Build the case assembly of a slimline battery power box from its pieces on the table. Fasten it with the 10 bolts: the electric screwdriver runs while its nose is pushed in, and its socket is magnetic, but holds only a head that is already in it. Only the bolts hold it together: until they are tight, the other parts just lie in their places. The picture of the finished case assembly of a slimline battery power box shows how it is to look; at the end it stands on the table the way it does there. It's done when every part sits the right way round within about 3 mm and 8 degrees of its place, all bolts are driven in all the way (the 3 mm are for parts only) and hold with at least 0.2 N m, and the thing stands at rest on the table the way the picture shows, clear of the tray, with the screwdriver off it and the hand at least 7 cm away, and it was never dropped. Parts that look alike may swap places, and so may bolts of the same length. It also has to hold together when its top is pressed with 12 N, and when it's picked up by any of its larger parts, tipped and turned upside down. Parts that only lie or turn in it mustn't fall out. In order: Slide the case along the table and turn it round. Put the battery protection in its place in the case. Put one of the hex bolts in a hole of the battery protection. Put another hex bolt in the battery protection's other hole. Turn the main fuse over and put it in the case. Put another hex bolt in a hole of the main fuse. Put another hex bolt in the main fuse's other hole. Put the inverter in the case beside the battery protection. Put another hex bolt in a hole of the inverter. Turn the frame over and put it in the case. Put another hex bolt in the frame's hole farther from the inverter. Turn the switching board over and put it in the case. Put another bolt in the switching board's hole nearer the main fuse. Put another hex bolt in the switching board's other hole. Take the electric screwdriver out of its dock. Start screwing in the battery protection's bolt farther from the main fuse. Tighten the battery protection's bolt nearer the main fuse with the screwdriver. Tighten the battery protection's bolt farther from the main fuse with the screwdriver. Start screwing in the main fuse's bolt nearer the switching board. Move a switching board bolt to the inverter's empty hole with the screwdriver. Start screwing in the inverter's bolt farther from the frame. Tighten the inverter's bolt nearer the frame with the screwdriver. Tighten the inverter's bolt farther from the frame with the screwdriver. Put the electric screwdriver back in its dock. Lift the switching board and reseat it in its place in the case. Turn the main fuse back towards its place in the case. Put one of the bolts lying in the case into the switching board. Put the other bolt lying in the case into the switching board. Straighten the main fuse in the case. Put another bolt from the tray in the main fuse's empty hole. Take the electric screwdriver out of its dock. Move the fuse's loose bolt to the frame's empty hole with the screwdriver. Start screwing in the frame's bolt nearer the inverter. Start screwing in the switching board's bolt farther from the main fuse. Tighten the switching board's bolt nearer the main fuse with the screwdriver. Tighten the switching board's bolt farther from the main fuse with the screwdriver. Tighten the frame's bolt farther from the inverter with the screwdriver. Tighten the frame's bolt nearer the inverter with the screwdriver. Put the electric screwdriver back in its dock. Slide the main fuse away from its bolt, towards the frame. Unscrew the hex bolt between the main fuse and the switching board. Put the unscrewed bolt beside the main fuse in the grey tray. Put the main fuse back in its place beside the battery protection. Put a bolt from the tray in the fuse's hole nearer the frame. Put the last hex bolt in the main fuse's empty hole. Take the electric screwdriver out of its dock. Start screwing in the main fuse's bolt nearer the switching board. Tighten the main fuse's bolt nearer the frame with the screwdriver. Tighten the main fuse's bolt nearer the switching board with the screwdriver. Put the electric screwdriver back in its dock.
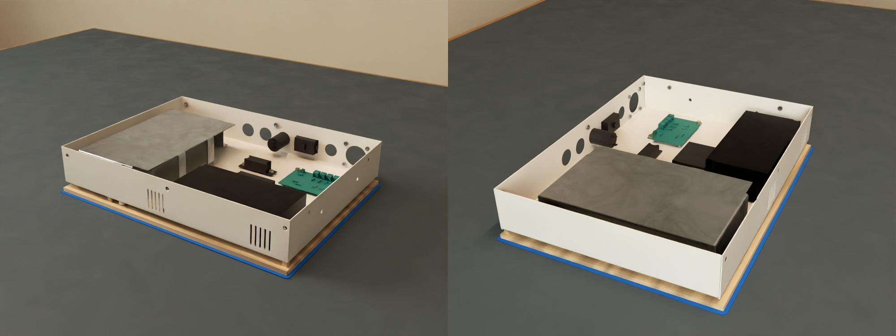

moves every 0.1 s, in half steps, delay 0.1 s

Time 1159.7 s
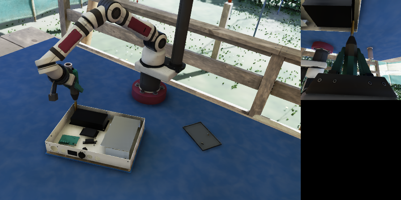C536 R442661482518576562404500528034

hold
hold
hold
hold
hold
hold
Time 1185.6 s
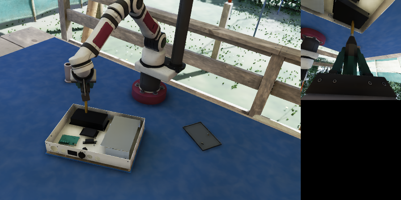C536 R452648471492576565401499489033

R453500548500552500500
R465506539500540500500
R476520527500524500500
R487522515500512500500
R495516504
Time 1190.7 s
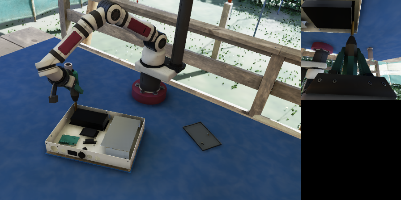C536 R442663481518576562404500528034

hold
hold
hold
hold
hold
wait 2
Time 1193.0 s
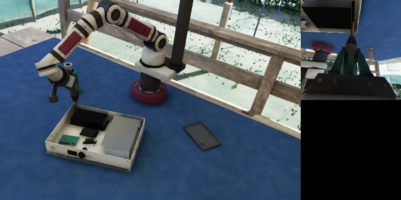C536 R442663481518576562404500528034

hold
hold
hold
hold
hold
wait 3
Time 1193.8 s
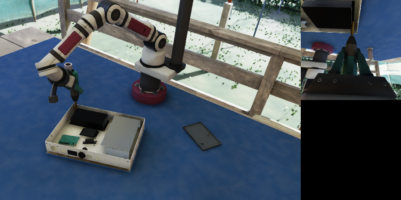C536 R442663481518576562404500528034

hold
hold
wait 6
R499504502
R499490502
R499472502
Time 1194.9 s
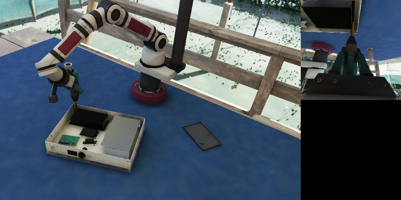C536 R442662481518576562404500528034

R499456502
R498446499
R497452493500494500500
R497462488500486500500
R492472477500470500500
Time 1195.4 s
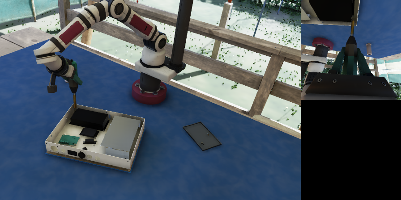C536 R441651481515576563403499524034

R490478463499454502500
R489480450497444500500
R490482443497440500500
R492484440499438502500
R495488435499438502500
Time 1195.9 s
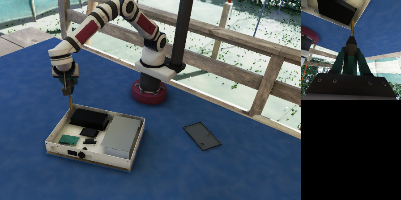C536 R439645469485577562402499478034

R500498428499438502500
R505510425502436501500
R513516421502436501500
R518520417500440500500
R523520420500446500500
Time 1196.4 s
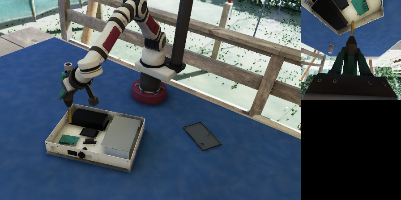C536 R440647448452576545431499428034

R525518432500454500500
R519522454498468499500
R510524475498484499500
R504518491
R502508497500498500500
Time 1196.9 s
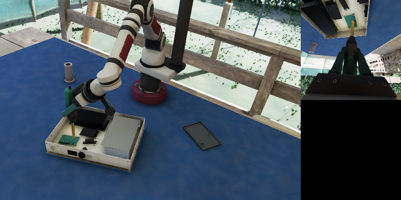C536 R445653435441575529455500411034

hold
hold
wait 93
R504500495505500504500
R508502489511500505500
R510504483513500507500
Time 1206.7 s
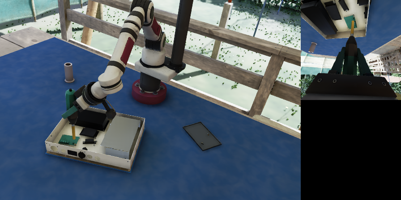C536 R445654434440574531456501410034

R509504481513500509500
R509504484513500509500
R511504485513498507500
R509502484513500507500
R509502484511500508500
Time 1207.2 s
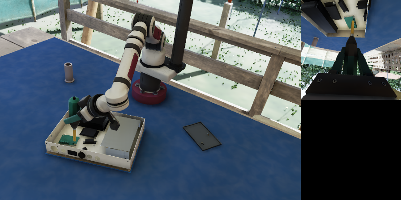C536 R448655430435565539455509411034

R508502486510500507500
R508502489510498507500
R508504486510498507500
R508504486508500506500
R507504487508500506500
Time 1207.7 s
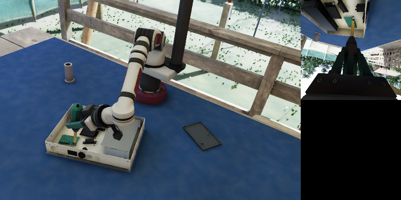C536 R450656426431556545455515412033

R507500487509500504500
R505500489509498504500
R506502492508500506500
R506502492506500505500
R506502492506500505500
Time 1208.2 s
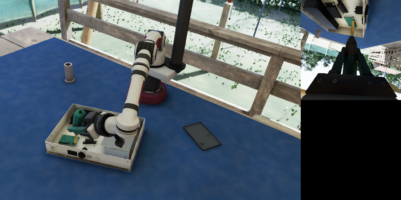C536 R452657424429549550453520414034

R504500491506498505500
R505500494505500504500
R500508500503500502500
R495518506
R495514506
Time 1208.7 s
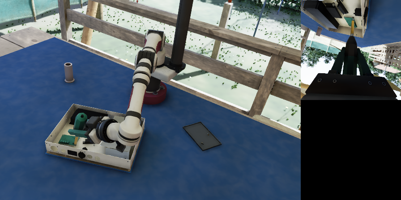C536 R453659423427545552453522415034

hold
hold
hold
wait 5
R501500498
R501502498
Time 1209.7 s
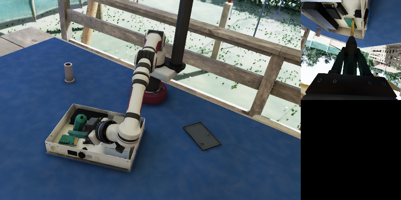C536 R452660423427545552453522415034

hold
R499504502
R498508503
R498508503
hold
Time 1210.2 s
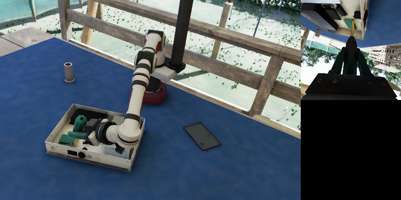C536 R452661423427545551453522414034

R502502504
R503500502
R500498507496500495500
R495498514490500490500
R491496519487500488500
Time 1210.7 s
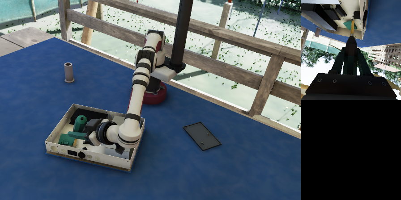C536 R452662424427546550454520414034

R490494520485502489500
R489496522484502488500
R489496522485500489500
R489498522485500489500
R492498521487502488500
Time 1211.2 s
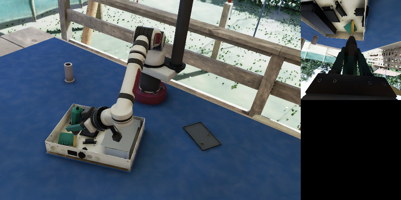C536 R449661428432561541456511411034

R491498523488502489500
R491498523488500489500
R489498522489500487500
R490500520491502489500
R495500514495502494500
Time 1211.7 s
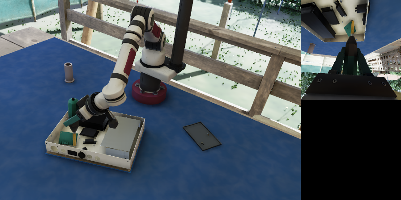C536 R446660433439573530457500410034

hold
R499500502503500500500
R499500502
hold
hold
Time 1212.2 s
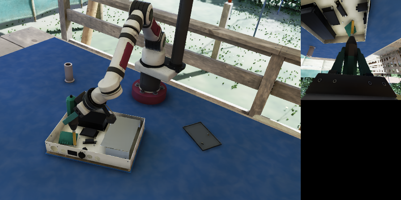C536 R446660434441576527456499410034

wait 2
R500492503
R499478502
R500468500
R501468498
R501476498
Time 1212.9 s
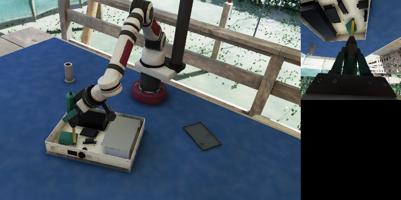C536 R445657435441576528456500410034

hold
hold
hold
hold
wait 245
R500496503
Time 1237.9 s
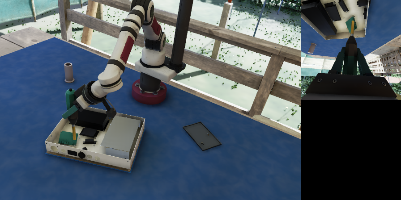C536 R446654435441576528456500410034

R497492510
R494490518
R493492520
R493498520
R497506515
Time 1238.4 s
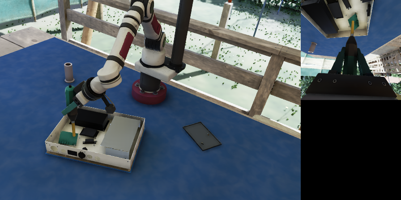C536 R444653438441576528456499410034

R497510510501500498500
hold
R502500501
hold
hold
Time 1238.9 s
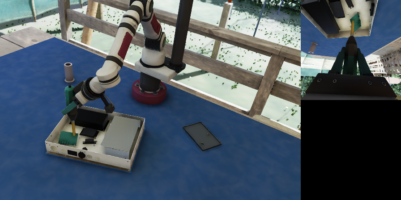C536 R444654440442576528456500410034

hold
R500498500
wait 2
R500500500
R500502500
R500502500
R500504500
hold
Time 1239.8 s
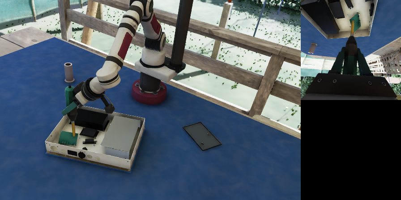C536 R444655440442576528456500410034

R500504503
R500504503
R500498500500500500500
R502496501503500500500
hold
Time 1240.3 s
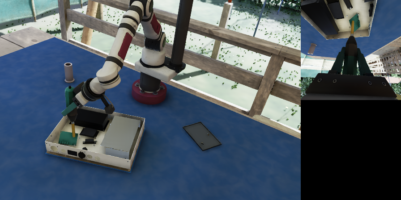C536 R444655440441576527456499410034

hold
hold
hold
hold
hold
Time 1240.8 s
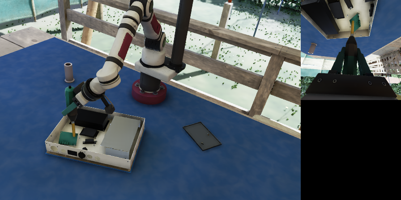C536 R444655440441576528457500410034

hold
hold
hold
hold
hold
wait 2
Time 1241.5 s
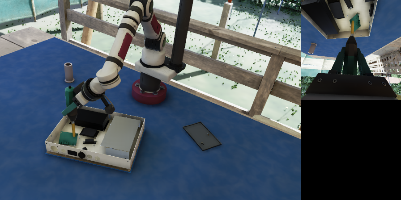C536 R444655440441576528457500410034

hold
hold
hold
hold
hold
hold
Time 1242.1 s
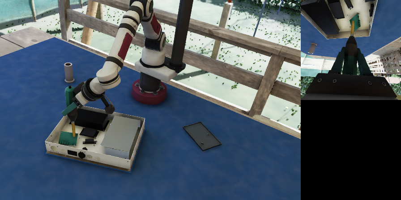C536 R444655440441576528457500410034

hold
hold
hold
hold
hold
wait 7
